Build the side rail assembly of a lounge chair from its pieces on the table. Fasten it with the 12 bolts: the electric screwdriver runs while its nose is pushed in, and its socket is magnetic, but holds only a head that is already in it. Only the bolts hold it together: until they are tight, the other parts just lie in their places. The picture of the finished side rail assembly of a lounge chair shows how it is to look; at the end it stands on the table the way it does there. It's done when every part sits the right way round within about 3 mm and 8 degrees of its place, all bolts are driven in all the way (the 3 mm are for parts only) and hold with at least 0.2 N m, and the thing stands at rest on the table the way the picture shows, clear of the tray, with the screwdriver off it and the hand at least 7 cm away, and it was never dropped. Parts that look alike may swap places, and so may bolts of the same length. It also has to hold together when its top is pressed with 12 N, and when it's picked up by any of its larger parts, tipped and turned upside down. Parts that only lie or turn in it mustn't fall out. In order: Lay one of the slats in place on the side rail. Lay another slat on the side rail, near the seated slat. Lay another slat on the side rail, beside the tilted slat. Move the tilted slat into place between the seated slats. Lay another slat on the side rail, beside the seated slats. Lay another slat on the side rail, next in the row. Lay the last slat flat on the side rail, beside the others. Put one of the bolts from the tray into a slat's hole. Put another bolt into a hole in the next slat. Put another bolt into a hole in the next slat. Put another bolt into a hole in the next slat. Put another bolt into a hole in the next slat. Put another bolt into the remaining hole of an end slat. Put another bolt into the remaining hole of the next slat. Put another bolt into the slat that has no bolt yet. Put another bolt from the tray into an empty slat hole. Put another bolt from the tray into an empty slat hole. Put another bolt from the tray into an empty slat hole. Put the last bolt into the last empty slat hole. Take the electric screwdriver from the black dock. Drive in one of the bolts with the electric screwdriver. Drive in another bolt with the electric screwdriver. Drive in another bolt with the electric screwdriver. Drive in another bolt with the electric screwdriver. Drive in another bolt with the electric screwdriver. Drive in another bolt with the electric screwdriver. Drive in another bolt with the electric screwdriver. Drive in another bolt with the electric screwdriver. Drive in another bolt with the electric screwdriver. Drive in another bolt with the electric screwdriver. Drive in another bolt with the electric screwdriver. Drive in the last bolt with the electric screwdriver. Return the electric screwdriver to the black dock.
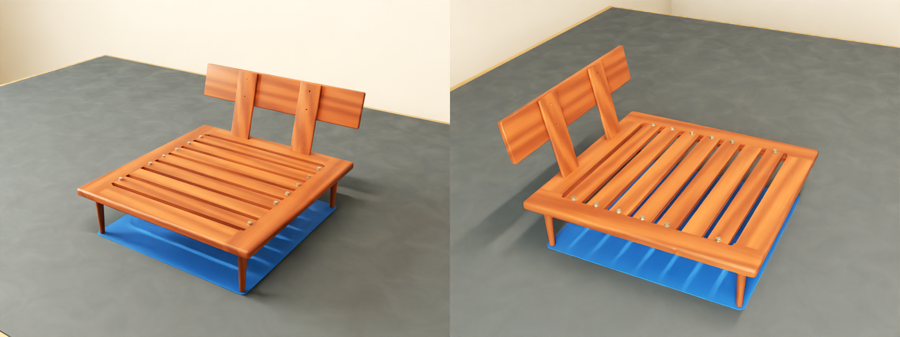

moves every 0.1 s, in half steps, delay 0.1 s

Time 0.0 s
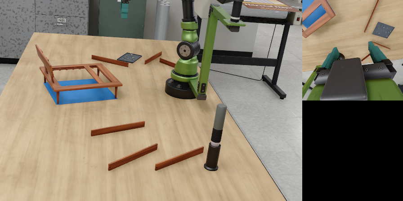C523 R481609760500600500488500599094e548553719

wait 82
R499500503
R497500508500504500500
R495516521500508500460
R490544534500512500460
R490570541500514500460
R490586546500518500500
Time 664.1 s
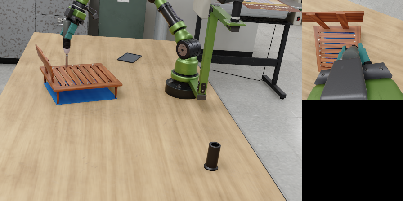C523 R420628709464589474440500580036e515576747

hold
hold
hold
hold
hold
hold
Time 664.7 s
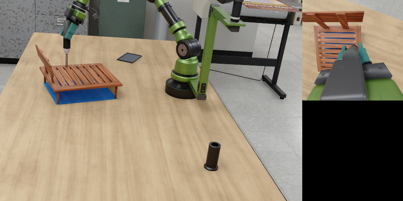C523 R420628709464589474440500580036e515576747

hold
hold
hold
hold
hold
hold
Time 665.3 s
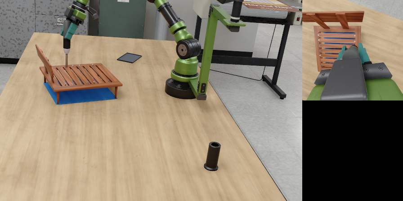C523 R420628709464589474440500580036e515576747

hold
hold
hold
hold
hold
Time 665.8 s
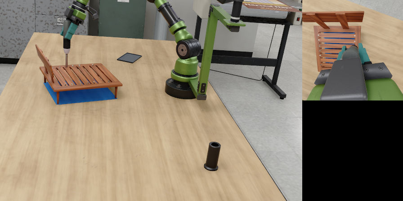C523 R420628709464589474440500580036e515576747

hold
hold
hold
hold
hold
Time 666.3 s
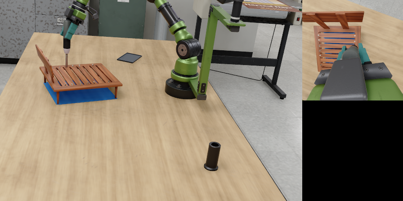C523 R420628709464589474440500580036e515576747

hold
hold
hold
hold
hold
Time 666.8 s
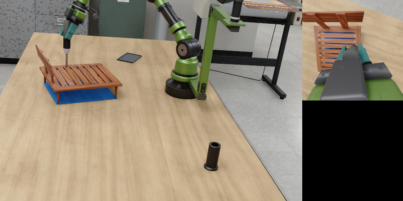C523 R420628709464589474440500580036e515576747

hold
hold
hold
hold
hold
hold
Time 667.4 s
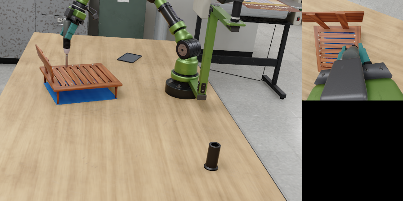C523 R420628709464589474440500580036e515576747

hold
hold
hold
hold
hold
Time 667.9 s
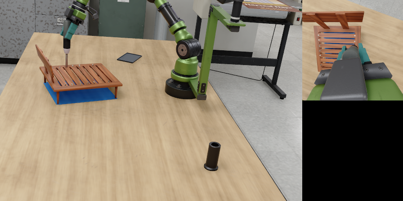C523 R420628709464589474440500580036e515576747

hold
hold
hold
hold
hold
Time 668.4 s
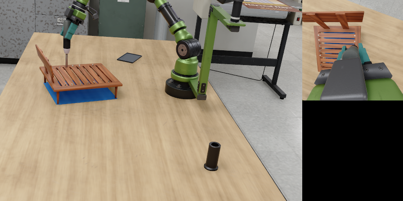C523 R420628709464589474440500580036e515576747

hold
hold
hold
hold
R500504500
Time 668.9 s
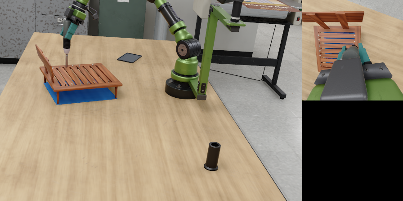C523 R420628709464589474440500580036e515576747

R502492499
R504480498
R504470500
R514466506
R528476515
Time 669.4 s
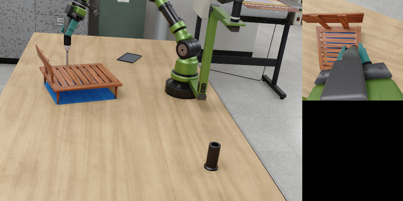C523 R422623710464590473440500580036e517574746

R531486516
R522492511
R510496506
R504498503
hold
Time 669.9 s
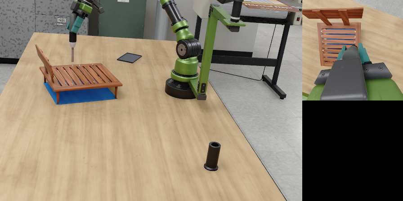C523 R427621712464590473440500580036e522571748

hold
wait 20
R501502502
R502512504
R501520502
R500518500
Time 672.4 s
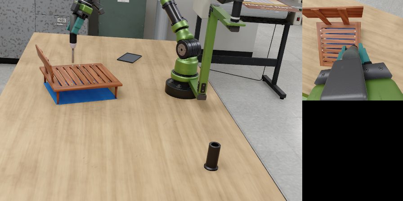C523 R427624713464590473440500580036e522572749

R499512498
R499508498
hold
R502504499
R501506497
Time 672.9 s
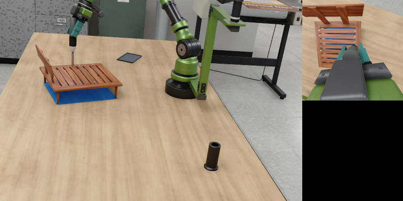C523 R427626712464589473440500580036e522572749

R499512498
R497514499
R500512500
R501508502
R504502503
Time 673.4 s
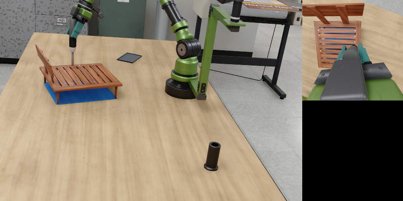C523 R426627712464590474440500580036e522572749

R504498503
R504498503e504494494
R503498505
Re501492488
hold
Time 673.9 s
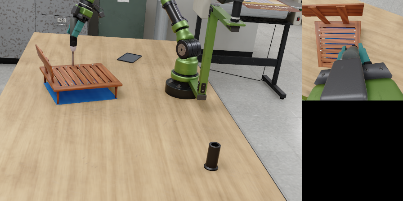C523 R427626713464589473440501580036e523571748

hold
hold
hold
hold
hold
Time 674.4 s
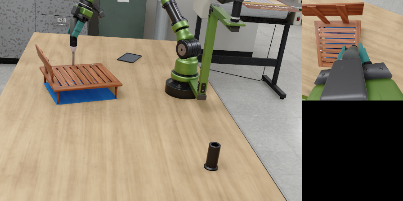C523 R427626713464590473440500580036e523570748

hold
hold
hold
hold
hold
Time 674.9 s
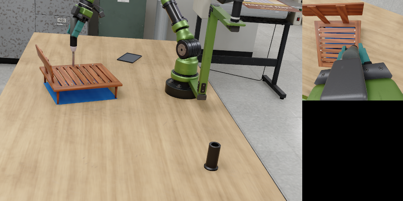C523 R427626713464590473440500580036e523570748

hold
hold
hold
hold
hold
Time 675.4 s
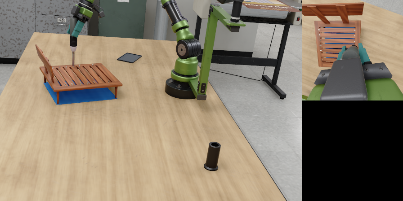C523 R427626713464590473440500580036e523570748

hold
hold
hold
hold
hold
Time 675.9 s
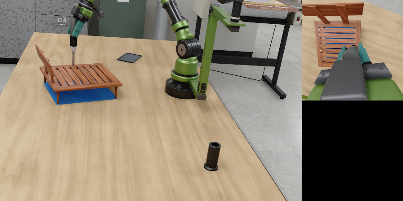C523 R427626713464590473440500580036e523570748

hold
hold
hold
R502500499
R502504499e503494492
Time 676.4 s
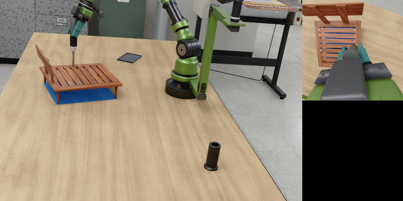C523 R427626713464590473440500580036e523570748

R502506499
R502510499e500494491
R500512500
R500514500
hold
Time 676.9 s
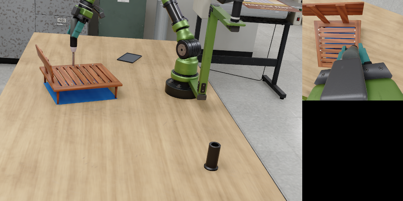C523 R427627713464589473440500580036e523569746

R498512501
hold
R500510500
hold
hold
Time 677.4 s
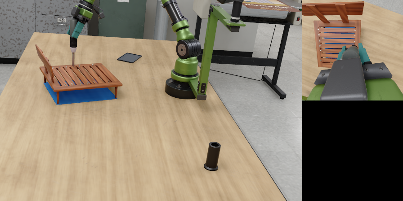C523 R427627713464590473440500580036e523569746

hold
hold
hold
hold
hold
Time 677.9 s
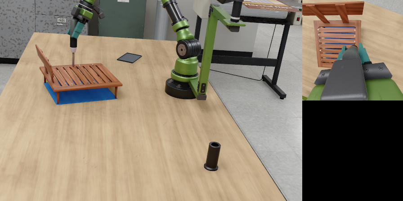C523 R427627713464590473440500580036e523569746

hold
hold
hold
hold
hold
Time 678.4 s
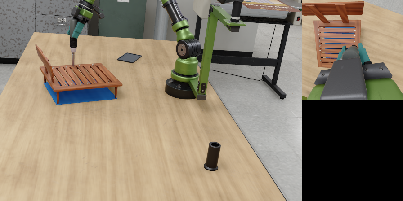C523 R427628713464590473440500580036e523569746

hold
hold
hold
R500510500
R500512500
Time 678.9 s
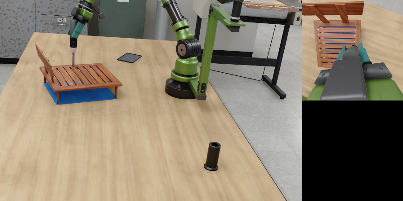C523 R427628713464590473440500580036e523569746

hold
R500510500
R500510500
hold
R500510500
